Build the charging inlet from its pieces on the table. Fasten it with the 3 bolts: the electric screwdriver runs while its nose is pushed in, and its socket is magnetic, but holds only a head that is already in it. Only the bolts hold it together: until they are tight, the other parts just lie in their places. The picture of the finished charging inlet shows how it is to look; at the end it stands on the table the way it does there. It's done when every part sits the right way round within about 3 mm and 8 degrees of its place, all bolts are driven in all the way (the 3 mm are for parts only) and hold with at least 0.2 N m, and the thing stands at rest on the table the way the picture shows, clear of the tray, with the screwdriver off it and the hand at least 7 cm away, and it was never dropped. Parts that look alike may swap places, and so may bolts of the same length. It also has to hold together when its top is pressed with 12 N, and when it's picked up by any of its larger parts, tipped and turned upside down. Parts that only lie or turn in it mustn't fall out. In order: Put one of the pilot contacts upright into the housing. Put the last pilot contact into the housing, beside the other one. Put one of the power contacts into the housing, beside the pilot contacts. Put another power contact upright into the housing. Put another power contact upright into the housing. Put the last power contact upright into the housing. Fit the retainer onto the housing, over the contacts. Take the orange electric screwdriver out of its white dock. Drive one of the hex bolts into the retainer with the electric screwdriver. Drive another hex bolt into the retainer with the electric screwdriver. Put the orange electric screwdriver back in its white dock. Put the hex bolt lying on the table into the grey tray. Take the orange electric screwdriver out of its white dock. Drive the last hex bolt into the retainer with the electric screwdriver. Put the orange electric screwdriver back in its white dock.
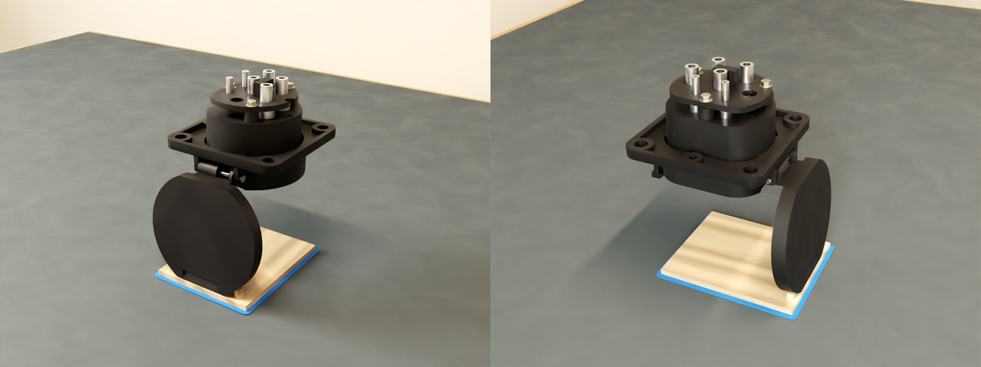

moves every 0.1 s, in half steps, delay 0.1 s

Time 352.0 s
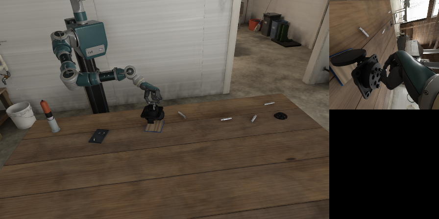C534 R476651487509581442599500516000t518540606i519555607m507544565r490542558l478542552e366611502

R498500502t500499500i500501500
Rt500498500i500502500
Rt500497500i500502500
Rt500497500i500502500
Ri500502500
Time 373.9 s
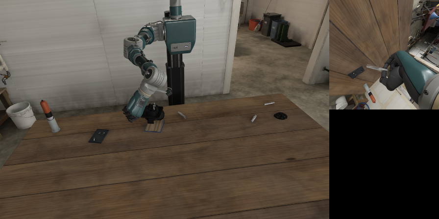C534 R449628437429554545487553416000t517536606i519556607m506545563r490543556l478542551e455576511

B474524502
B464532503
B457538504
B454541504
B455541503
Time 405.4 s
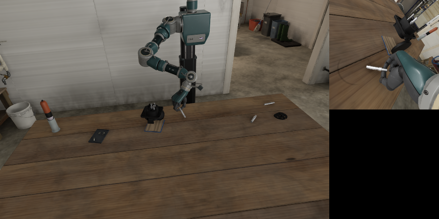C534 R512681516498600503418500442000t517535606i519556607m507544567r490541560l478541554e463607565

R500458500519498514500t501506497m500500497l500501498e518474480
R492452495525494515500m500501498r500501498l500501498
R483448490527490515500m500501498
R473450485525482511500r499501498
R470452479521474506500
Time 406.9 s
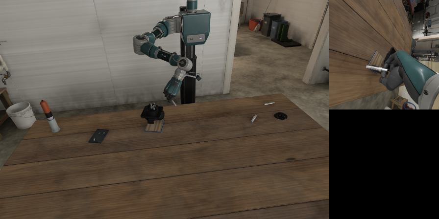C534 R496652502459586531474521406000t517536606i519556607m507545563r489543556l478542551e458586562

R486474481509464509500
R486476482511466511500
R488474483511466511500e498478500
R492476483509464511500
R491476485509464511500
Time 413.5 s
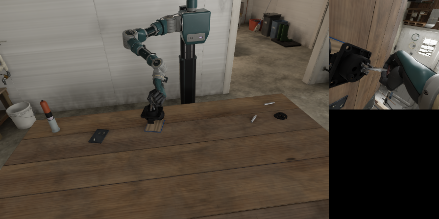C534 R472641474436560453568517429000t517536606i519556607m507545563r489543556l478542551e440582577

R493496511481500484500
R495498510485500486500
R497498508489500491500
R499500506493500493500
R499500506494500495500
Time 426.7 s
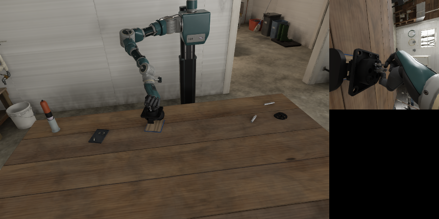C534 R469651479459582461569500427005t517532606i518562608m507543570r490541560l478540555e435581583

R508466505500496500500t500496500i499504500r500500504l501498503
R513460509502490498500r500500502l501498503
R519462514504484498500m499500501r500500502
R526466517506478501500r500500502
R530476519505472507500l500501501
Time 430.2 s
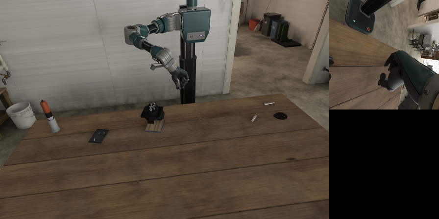C534 R517640509528587458542528586011t517528606i517566608m506543574r490541566l479539559e448574569

R525500515517480512500
R524500516519478514500
R524498516517478514500
R525498515517476516500
R523498516515476516500e555492467
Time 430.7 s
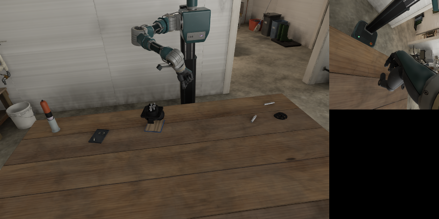C534 R522641513523595478520518596011t517528606i517566608m506543574r490541566l479539559e460574560

R524500516514476518500
R522500518514476518500
R522502518514476519500
R523498516510476519500
R523498516510476517500
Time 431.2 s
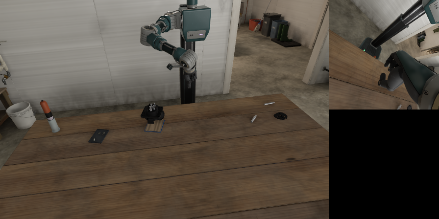C534 R528641517511599494496507600011t517528606i517566608m506543574r490541566l479539559e475572553

R521500514508480517500
R517500512507484513500
R513500509503488508500
R507500507501492506500
hold
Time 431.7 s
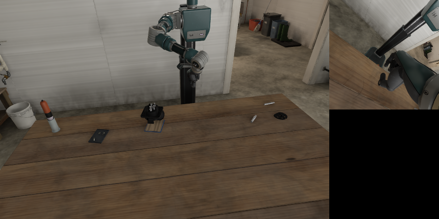C534 R531641520501600500482500598011t517528606i517566608m506543574r490541566l479539559e484573551

hold
hold
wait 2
B500503500
B500509500
B500517500
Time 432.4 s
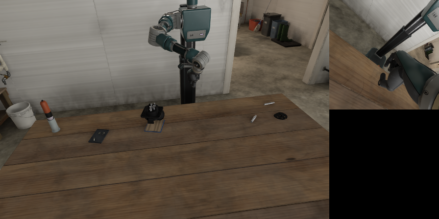C534 R532641520501600500482500598011t517528606i517566608m506543574r490541566l479539559e485573551

B500526500
B500533500
B500540500
B500546500
B500553499
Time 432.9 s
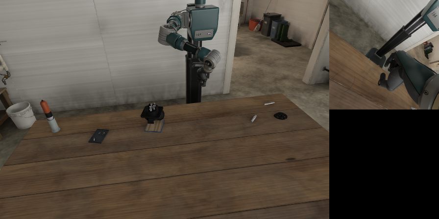C534 R550641522501600500482500598011t517528606i517566608m506543574r490541566l479539559e504573553

B500558499
B500562500
B500565500
B500568500
B500570499
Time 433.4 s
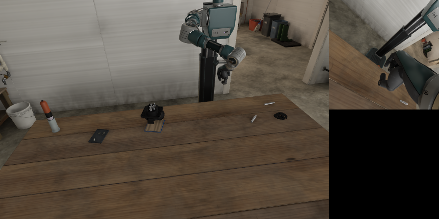C534 R583641526501600500482500598011t517528606i517566608m506543574r490541566l479539559e537573556

B500571500
B500572500
B500571500
B500570499
B500567499
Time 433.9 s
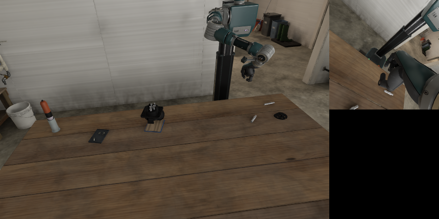C534 R621641530500600500482500598011t517528606i517566608m506543574r490541566l479539559e574573561

B500564500
B500559500
B500554500
B500549499
B500543499
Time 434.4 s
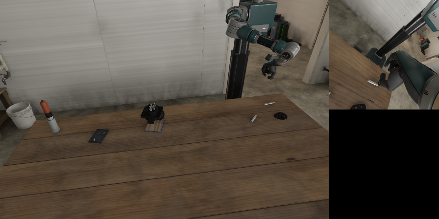C534 R651641533500600500482500598011t517528606i517566608m506543574r490541566l479539559e604573564

B500537500
B500529500
B500521500
B500513500
B500506500
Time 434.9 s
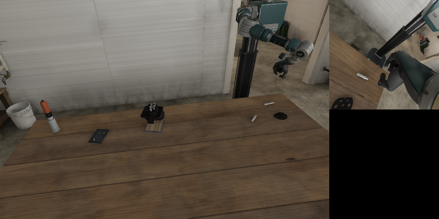C534 R666641535500600500482500598011t517528606i517566608m506543574r490541566l479539559e618573565

hold
hold
hold
hold
hold
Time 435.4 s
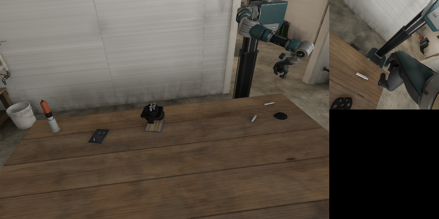C534 R665641535501600500482500598011t517528606i517566608m506543574r490541566l479539559e619573566

hold
hold
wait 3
R502504502
R502518502
R502538500
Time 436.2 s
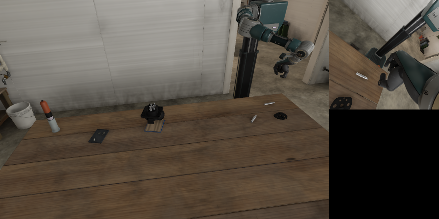C534 R665642535501600500482500598011t517528606i517566608m506543574r490541566l479539559e619574565

R502566500
R504588500
R506600501e536554500
R508600501
R508590503498498502500
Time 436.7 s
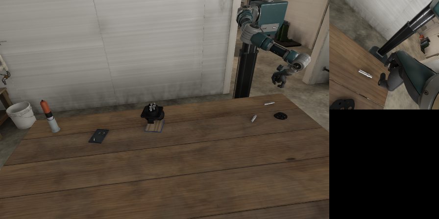C534 R666663534500600500482500598011t517528606i517566608m506543574r490541566l479539559e626586566

R504576504
R502550502
R502526502
R502508502
R502502502500500500500
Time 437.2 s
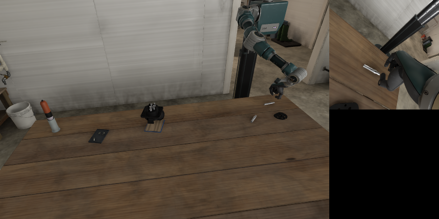C534 R667678534500600500481500598011t517528606i517566608m506543574r490541566l479539559e631594567

hold
hold
hold
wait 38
R500496504
R498492504
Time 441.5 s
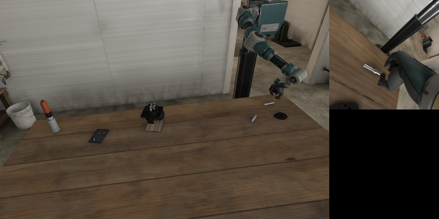C534 R667678534500600500481500598011t517528606i517566608m506543574r490541566l479539559e631594567

R490482501e490486497
R476470504
R457458508500498500500
R436450514500496500500
R420446514500496500500e421458510
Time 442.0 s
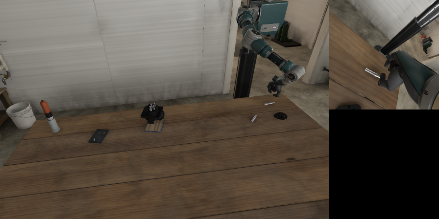C534 R660671535500600500480500598011t517528606i517566608m506543574r490541566l479539559e620587567

R410448513500496500500
R408452513502496500500
R408454515502496500500e427466527
R410454515500496500500
R420458514500496500500
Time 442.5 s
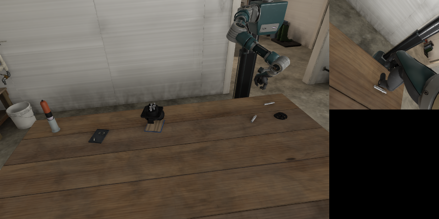C534 R635658538500600500477500597011t517528606i517566608m506543574r490541566l479539559e598577574

R435466512502496500500
R455478510
R473486505
R489492505
hold
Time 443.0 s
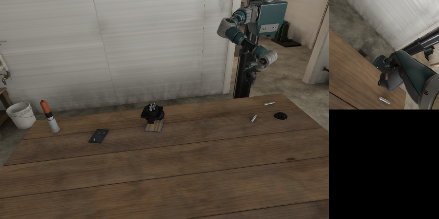C534 R622651540501600500475500597011t517528606i517566608m506543574r490541566l479539559e590574578

hold
hold
hold
B500498501
B500494506
R500500502 B500488513
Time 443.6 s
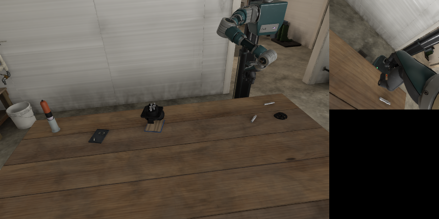C534 R622651540500600500474500597011t517528606i517566608m506543574r490541566l479539559e590574578

B500481520
B500474526
B500468532
B500463537
B500458542
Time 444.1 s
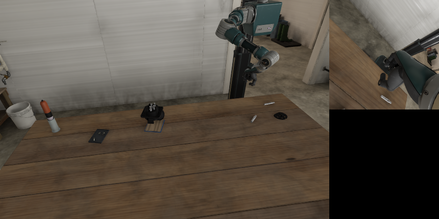C534 R620651533501600501464500593011t517528606i517566608m506543574r490541566l479539559e585574568

B500454546
B500452549
B501450551
B501448552
B501447553
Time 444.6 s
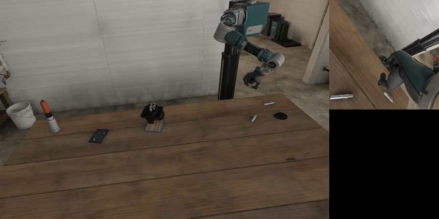C534 R620651520500600501448500585011t517528606i517566608m506543574r490541566l479539559e579574548

B501448553
B501449552
B501451550
B501454547
B501457543
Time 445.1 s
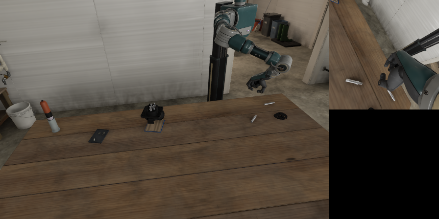C534 R623651508500600501433500574011t517528606i517566608m506543574r490541566l479539559e577574527

B500462538
B500467533
B500473528
B500478522
B499485515
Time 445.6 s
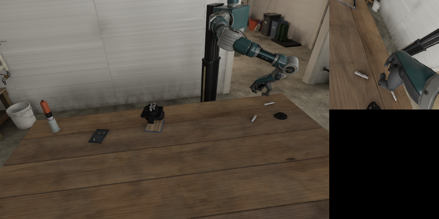C534 R625651500500600501425500566011t517528606i517566608m506543574r490541566l479539559e578574514

B499492508
hold
hold
hold
hold
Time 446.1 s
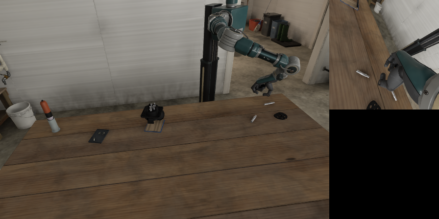C534 R626651499500600501424500565011t517528606i517566608m506543574r490541566l479539559e578574513

hold
hold
hold
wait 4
R500504502
R500518502e502522500
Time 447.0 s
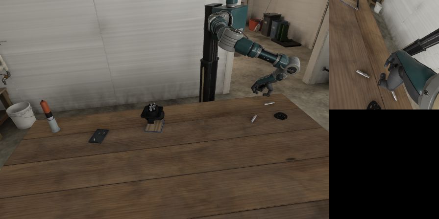C534 R626651499500600501424500565011t517528606i517566608m506543574r490541566l479539559e578574513

R500534504e502538500
R500546504e500552500
R500554502e500558500
R500562502e502566500
R502560502e502564498
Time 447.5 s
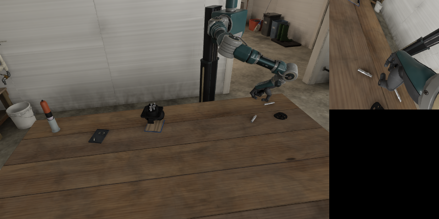C534 R625663499500600501424500565011t517528606i517566608m506543574r490541566l479539559e578588513

R502556504e500560498
R500550504e500554498
R500538502
R500522502e500526498
hold
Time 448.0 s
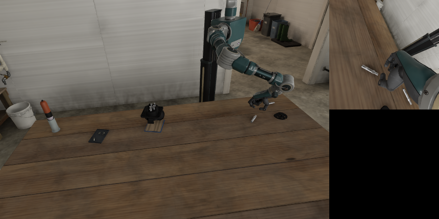C534 R626676499500600501424500565011t517528606i517566608m506543574r490541566l479539559e578599513

R500502504
hold
hold
hold
hold
hold
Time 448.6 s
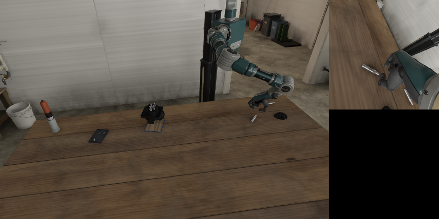C534 R626677499500600501424500565011t517528606i517566608m506543574r490541566l479539559e578600513

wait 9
R500506504
R500514504
R500528504
R499540506
R501542506498498500500
R500538504
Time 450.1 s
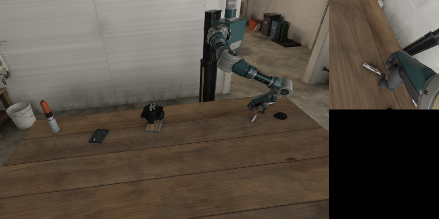C534 R625684500500600501424500565011t517528606i517566608m506543574r490541566l479539559e580604514

R500530502
R500524502
R502516502
R502510504
hold
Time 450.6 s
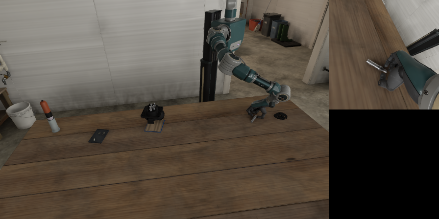C534 R626691500500600500423500564011t517528606i517566608m506543574r490541566l479539559e581607514

R500500502
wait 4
R500502502
R500504502
R500504502
R500504502t500505500i500496501
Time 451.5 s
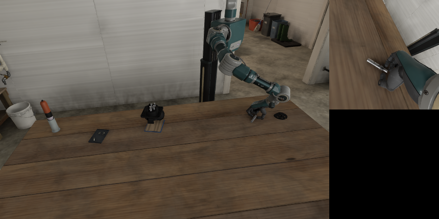C534 R626692500500600500423500564011t517528606i517566607m506543574r490541566l479539559e581608514

R500506502
hold
R502504500i500496501
R502504500i500496500
Rt500501500
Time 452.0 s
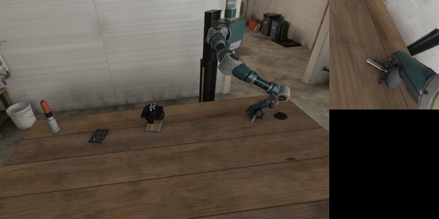C534 R625692500500600500423500564005t517533606i518564607m506543574r490541566l479539559e582608514

R502502500t500502500i500495500
Rt500502500
Rt500502500
Rt500502500i500496500
Rt500502500i500496500
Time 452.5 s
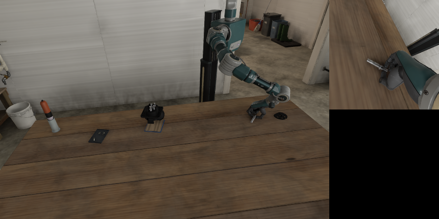C534 R626691500500600500423500564002t517536606i518561607m506543574r490541566l479539559e582608514

Ri500496500
Rt500497500i500500501
Rt500500499i500498499m500500499
Rt501503498i501495498m500500497r500500497l500500498
Rt501507496i502492496
